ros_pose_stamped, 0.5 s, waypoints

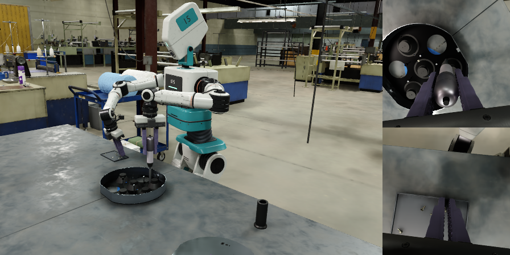R 415 -109 778, -33 -9 -94, -25 97 0, 7. L 416 307 927, 1 1 -100, -98 20 -1, 36. Base. Camera 932 1530 1409, -49 -83 -27, -86 50 3
right_pose: {position: {x: 0.4153, y: -0.1089, z: 0.7784}, orientation: {x: 0.123, y: -0.977, z: 0.023, w: 0.171}}
right_gripper: {position: 0.0073}
left_pose: {position: {x: 0.4159, y: 0.3066, z: 0.9269}, orientation: {x: -0.632, y: 0.775, z: 0.000, w: 0.006}}
left_gripper: {position: 0.0356}
base: {forward: 0.0000, left: 0.0000, turn_left: 0.000}

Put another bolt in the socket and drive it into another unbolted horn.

right_pose: {position: {x: 0.4153, y: -0.1089, z: 0.7764}, orientation: {x: 0.123, y: -0.977, z: 0.023, w: 0.172}}
right_gripper: {position: 0.0087}
left_pose: {position: {x: 0.4160, y: 0.3068, z: 0.9237}, orientation: {x: -0.633, y: 0.775, z: -0.003, w: 0.004}}
left_gripper: {position: 0.0004}
base: {forward: -0.0001, left: 0.0001, turn_left: 0.000}
